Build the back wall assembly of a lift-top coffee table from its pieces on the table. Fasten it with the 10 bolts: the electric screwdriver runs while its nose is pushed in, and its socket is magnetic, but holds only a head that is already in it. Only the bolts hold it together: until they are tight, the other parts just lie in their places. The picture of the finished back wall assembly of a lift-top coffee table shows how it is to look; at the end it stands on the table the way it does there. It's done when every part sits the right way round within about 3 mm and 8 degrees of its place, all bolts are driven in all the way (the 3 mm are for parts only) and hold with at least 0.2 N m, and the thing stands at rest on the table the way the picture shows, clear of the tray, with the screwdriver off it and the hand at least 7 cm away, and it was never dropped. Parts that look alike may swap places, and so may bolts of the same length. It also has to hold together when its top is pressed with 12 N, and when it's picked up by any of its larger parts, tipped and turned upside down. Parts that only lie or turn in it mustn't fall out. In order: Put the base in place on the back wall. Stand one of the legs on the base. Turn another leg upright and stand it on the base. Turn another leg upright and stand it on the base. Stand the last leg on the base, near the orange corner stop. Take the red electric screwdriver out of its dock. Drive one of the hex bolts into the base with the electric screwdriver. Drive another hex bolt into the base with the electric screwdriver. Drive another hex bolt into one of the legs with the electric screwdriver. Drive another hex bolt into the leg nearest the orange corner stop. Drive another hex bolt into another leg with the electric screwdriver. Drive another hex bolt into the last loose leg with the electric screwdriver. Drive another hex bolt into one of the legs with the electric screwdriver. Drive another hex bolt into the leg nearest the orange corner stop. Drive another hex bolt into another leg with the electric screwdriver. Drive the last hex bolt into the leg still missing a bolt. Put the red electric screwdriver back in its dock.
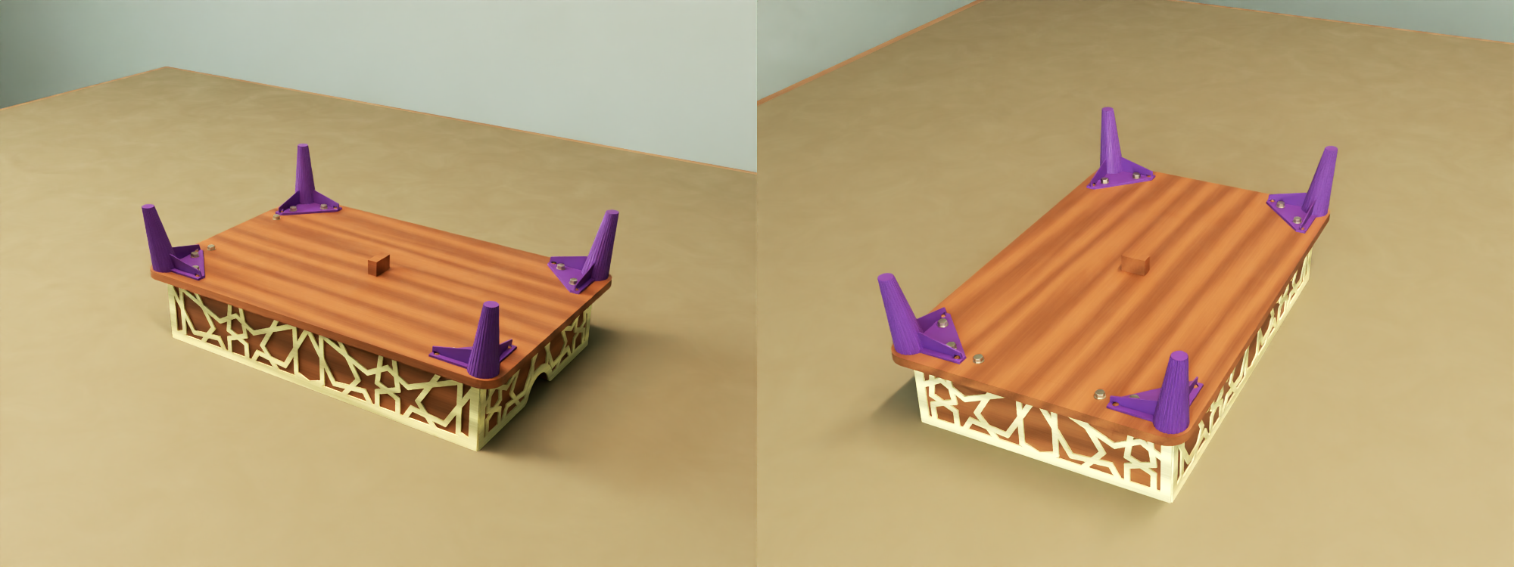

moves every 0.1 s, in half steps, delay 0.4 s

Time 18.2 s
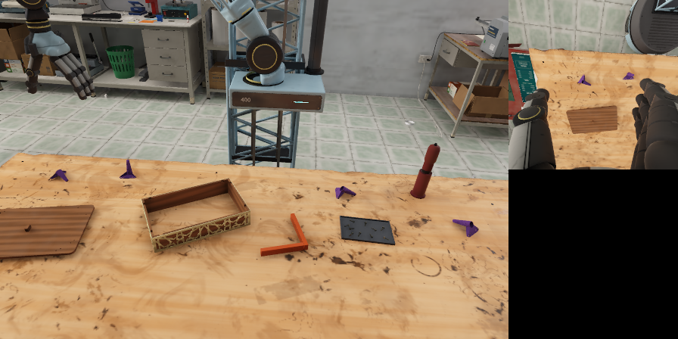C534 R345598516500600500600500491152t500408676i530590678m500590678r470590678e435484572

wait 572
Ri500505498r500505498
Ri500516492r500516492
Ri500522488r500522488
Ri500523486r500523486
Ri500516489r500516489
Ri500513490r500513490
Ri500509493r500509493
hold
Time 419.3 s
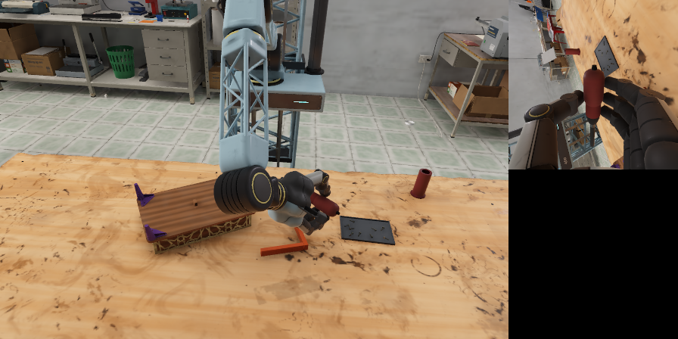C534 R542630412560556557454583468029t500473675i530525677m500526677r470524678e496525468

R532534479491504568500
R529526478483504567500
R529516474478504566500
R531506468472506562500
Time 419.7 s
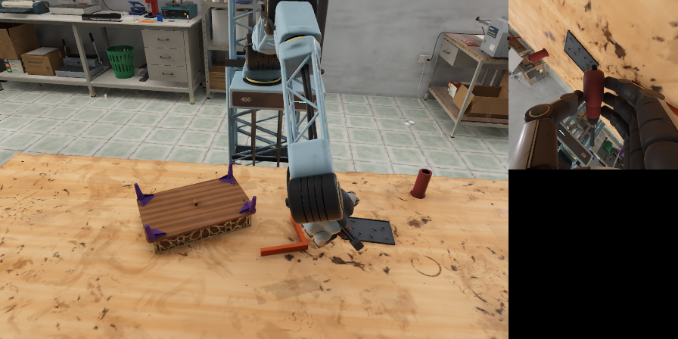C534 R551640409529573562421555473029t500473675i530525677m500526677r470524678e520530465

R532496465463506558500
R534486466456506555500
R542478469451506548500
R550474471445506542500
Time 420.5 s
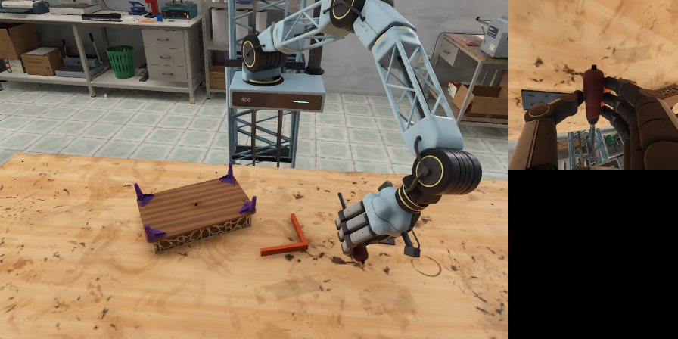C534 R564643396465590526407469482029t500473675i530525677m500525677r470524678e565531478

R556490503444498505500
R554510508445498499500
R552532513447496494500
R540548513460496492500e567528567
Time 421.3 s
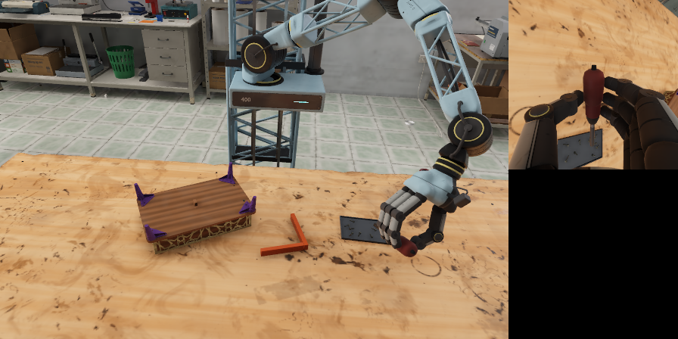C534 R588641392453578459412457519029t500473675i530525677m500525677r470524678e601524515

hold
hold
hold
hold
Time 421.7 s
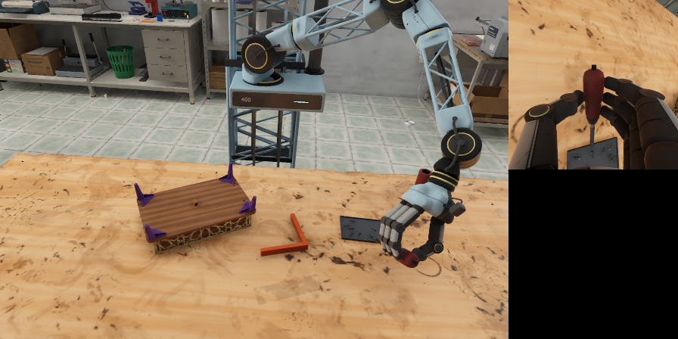C534 R591651392454576454411459521029t500473675i530525677m500525677r470524678e608532518

hold
hold
hold
R500498500
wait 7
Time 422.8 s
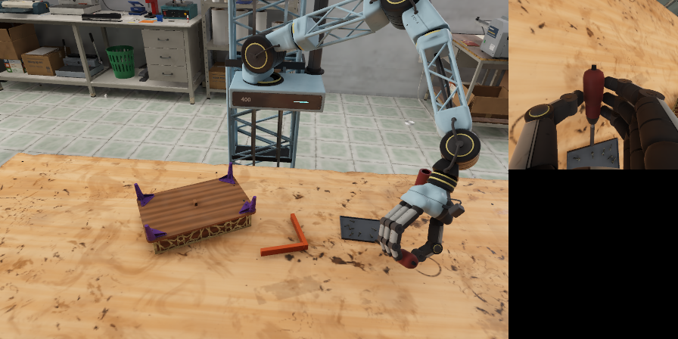C534 R590651392454576454411459521029t500473675i530525677m500525677r470524678e608532518

hold
Rm500489497
hold
hold
hold
hold
hold
hold
hold
hold
hold
Rr500490496
hold
hold
hold
hold
hold
hold
hold
hold
hold
hold
hold
hold
hold
hold
hold
hold
hold
hold
Rt500519493
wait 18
Rr500491497
hold
hold
hold
hold
hold
hold
hold
hold
hold
hold
hold
hold
hold
R499500503
R501500506
R499502512
R500504518
R498506522
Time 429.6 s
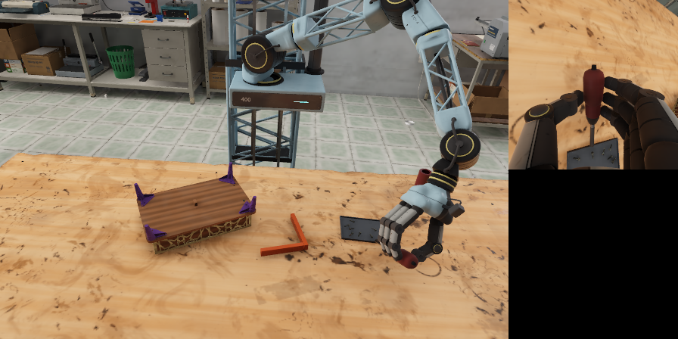C534 R590651392454576454411459521029t500473675i530525677m500525677r470523677e608532518

R499506519
R499506512
R497506508
R498506505
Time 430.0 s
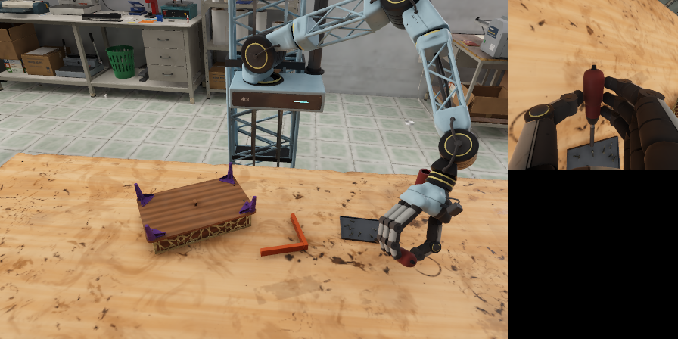C534 R591652394454576454411459521029t500473675i530525677m500525677r470523677e609532519

R497502504
R499500503
hold
hold
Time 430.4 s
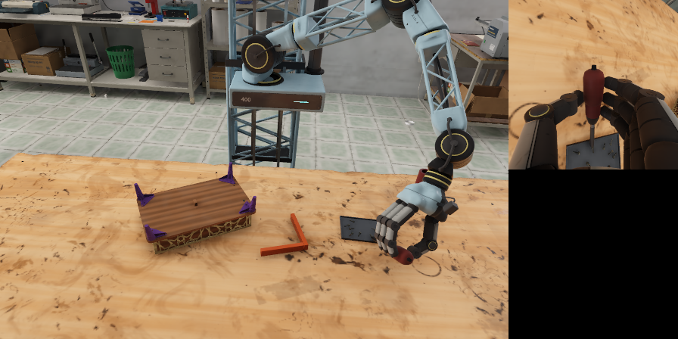C534 R590653397454576454411459521029t500473675i530525677m500525677r470523677e610532521

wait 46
Rm500490497
hold
R500500500
R499500498502500499500
R499502498506500499500
R498502496508500498500
R500504496508500498500
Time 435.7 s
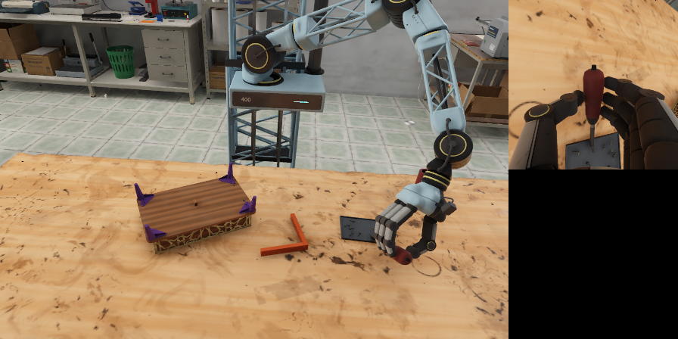C534 R590654398454576454411459521029t500473675i530525677m500525677r470523677e610532521

R500504496511500499500
R500504496511498499500
R498502496508498498500
R500504500506500499500
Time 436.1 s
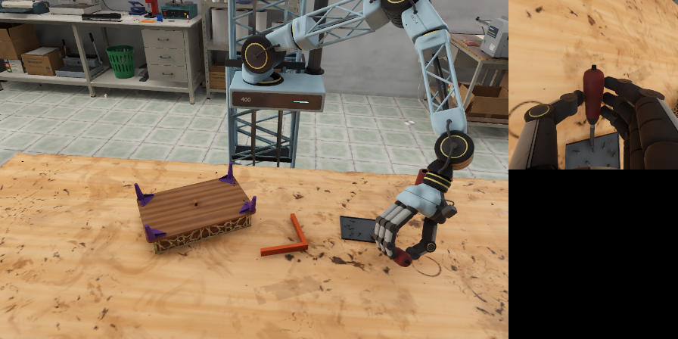C534 R590655397455578457411459519029t500473675i530525677m500525677r470523677e608531519

R501502502506500499500
R501506502506500499500
R498504501506500499500t500520493
R499506503506500499500
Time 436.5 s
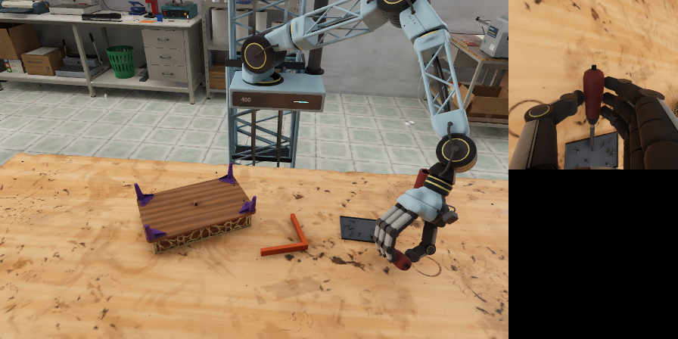C534 R590656397455581462411458516029t500473675i530525677m500525677r470523677e605531514

R500506500507500501500
R500506500507500501500
R500506500507500501500
R499506503506500499500
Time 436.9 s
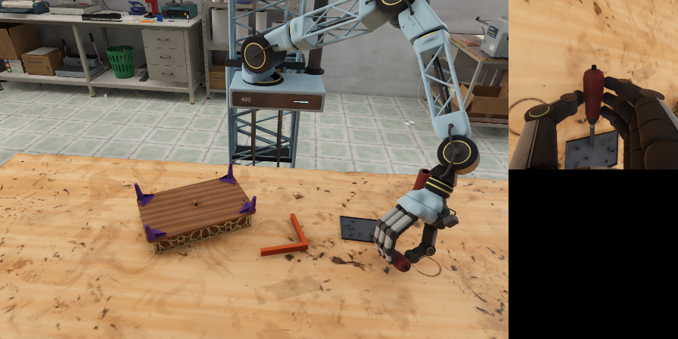C534 R590658397456583465410458514029t500473675i530525677m500525677r470523677e603531512

R498506505506500499500
R498504510504500500500
R498502522503500501500
R498500530
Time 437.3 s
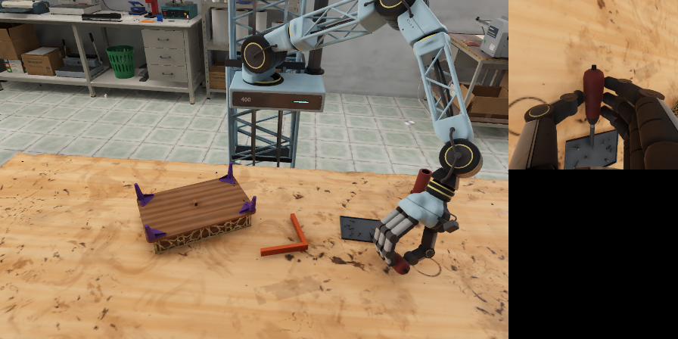C534 R590659397455584469411457512029t500473675i530525677m500525677r470523677e602532509

R497498533
R496498531
R497498533e502484517
R498498530
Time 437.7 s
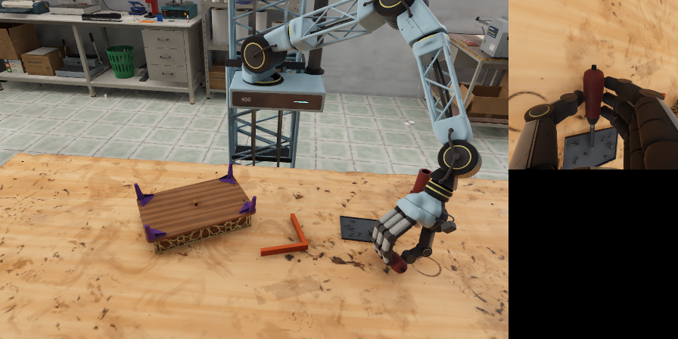C534 R590661400455585471411456511029t500473675i530525677m500525677r470524677e601531508

R498498526
R499498519
R501498511
R500498504
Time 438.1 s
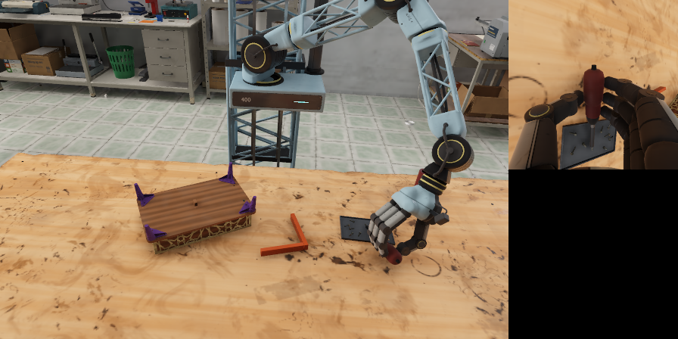C534 R589660407455585471411456511029t500473675i530525677m500525677r470524677e602528513

hold
hold
hold
hold
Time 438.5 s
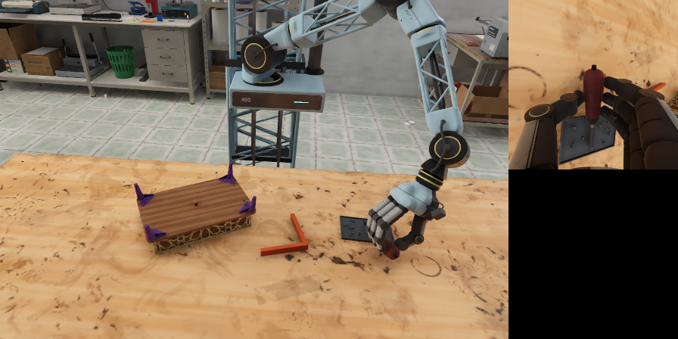C534 R589660410455585471411456511029t500473675i530525677m500525677r470524677e603526515

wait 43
R499498503
R498498505
R499498507
R499498507
R499498507
R499498507
R498498505
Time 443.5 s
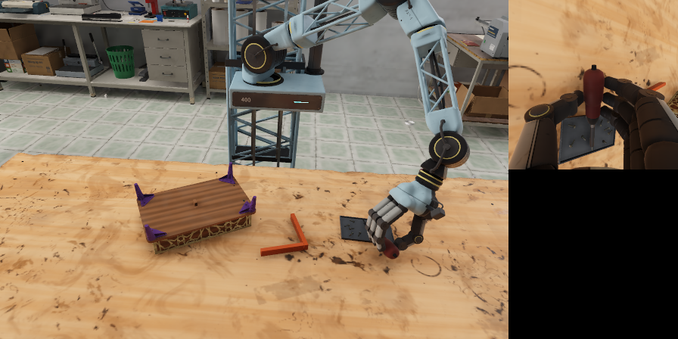C534 R589660410455585472411456511029t500473675i530525677m500525677r470524677e603526516

hold
R500498504
hold
hold
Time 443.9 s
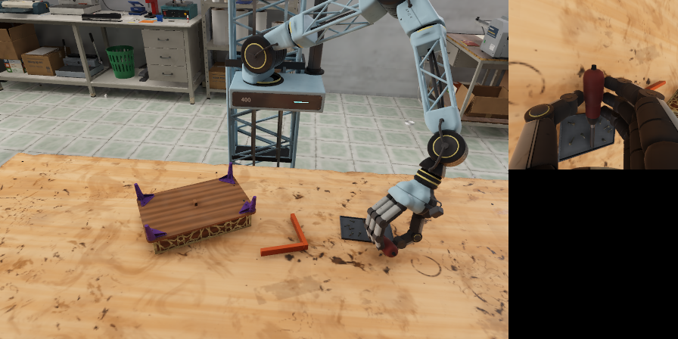C534 R589660412455585471411456511029t500473675i530525677m500525677r470524677e603525516

R500496500
R499492498
R500484496
R502472495
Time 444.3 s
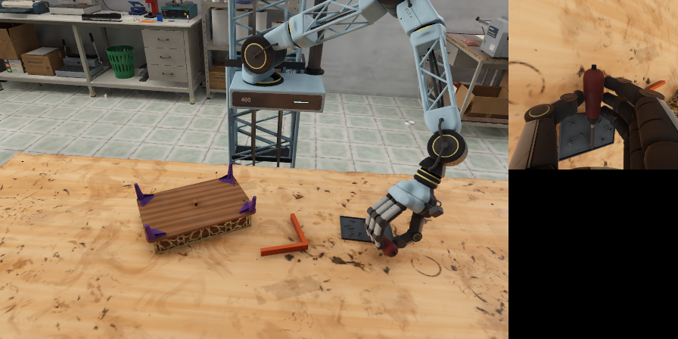C534 R589660412455585471411456511029t500473675i530525677m500525677r470524677e603525517

R502466495
R500472496
R499484498
R499492498
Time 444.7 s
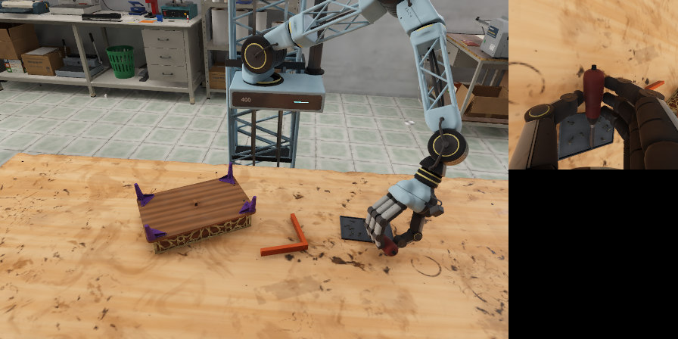C534 R589659411455585472411456511029t500473675i530525677m500525677r470524677e603524517

hold
hold
hold
hold
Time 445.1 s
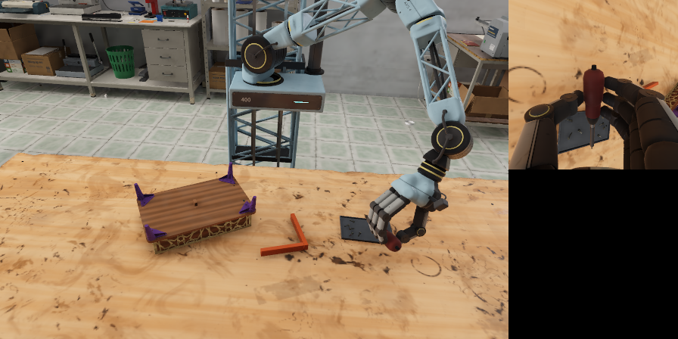C534 R589654410455585471411456511029t500473675i530525677m500525677r470524677e601522517

hold
hold
hold
hold
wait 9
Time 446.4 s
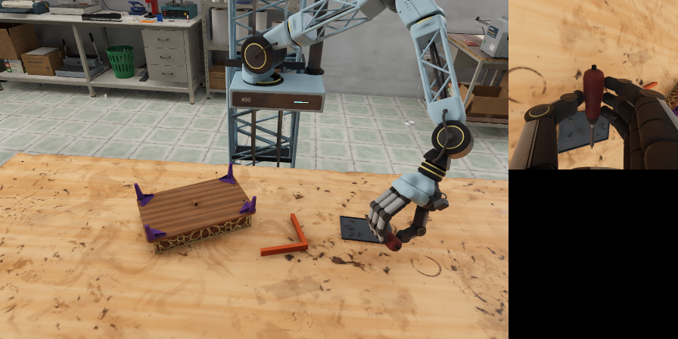C534 R589654410455585471411456511029t500473675i530525677m500525677r470524677e601522517

hold
hold
hold
hold
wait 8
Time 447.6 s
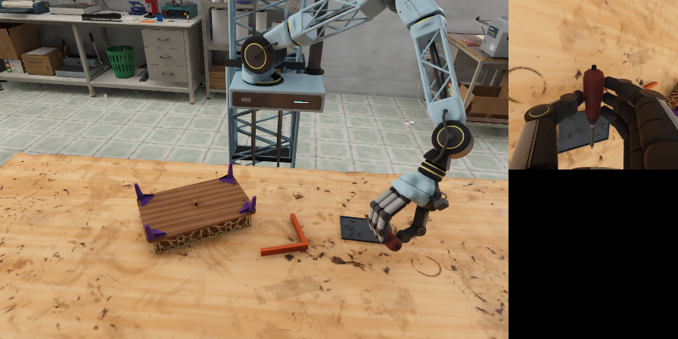C534 R589654410455585471411456511029t500473675i530525677m500525677r470524677e601522517

hold
hold
hold
hold
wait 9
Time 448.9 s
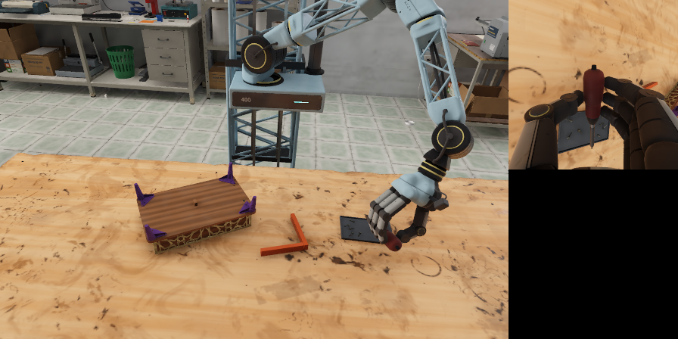C534 R589654410455585471411456511029t500473675i530525677m500525677r470524677e601522517

hold
hold
hold
Rt500520492
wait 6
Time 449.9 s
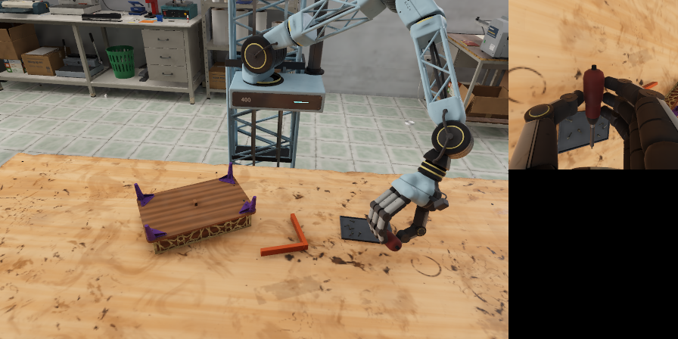C534 R589654410455585471411456511029t500473675i530525677m500525677r470524678e601522517

hold
hold
hold
hold
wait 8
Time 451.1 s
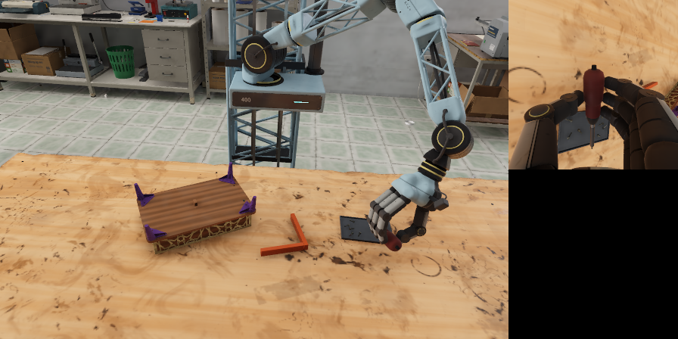C534 R589654410455585471411456511029t500473675i530525677m500525677r470524678e601522517

hold
hold
hold
hold
Ri500489496
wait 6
R500494500
R499486498
R495476496505500502500
R485466492515500503500
R469470489530498502500
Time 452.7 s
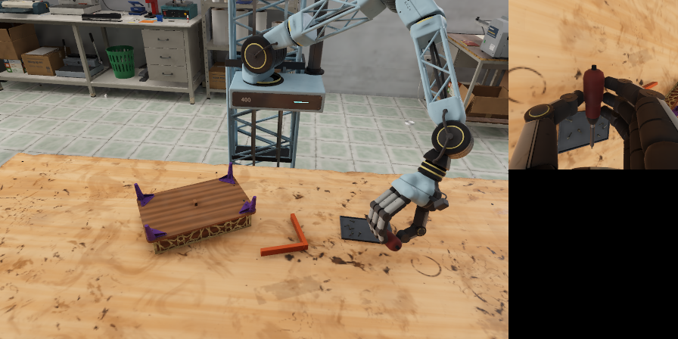C534 R589654410455585471411456511029t500473675i530525677m500525677r470524678e601522517

R454486490547496500500e453512428
R444506496561494495500e461536421
R446522508564492489500e463548420
R446526517562490481500e441536413
